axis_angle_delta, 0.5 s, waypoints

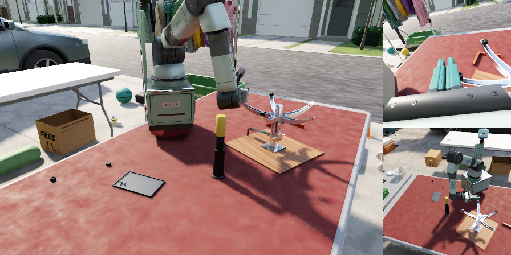R 270 -195 234, 49 86 -16, 87 -49 0, 6. Camera -134 -1239 548, 18 90 -40, 98 -19 1

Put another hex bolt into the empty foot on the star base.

position: 1.1 -0.6 -0.1; rotation: -0.28 -0.96 -0.06 0.6; gripper: 0.0
